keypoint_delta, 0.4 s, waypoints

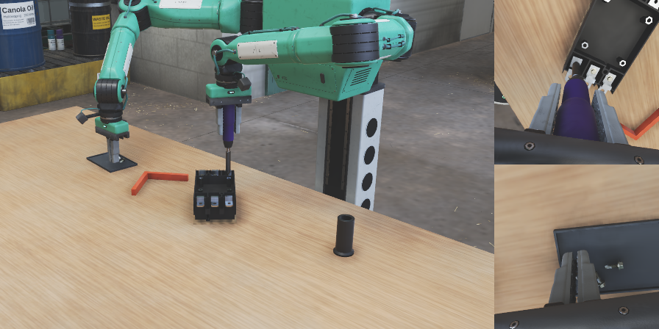R -396 685 1778, 0 100 0, -71 0 70, 4. L -43 523 1577, 0 100 -1, -96 0 -29, 35. Camera 1479, 0 37 93, 100 -1 0

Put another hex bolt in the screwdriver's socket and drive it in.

R507482486505499496514501491 L499503501532501510467501490
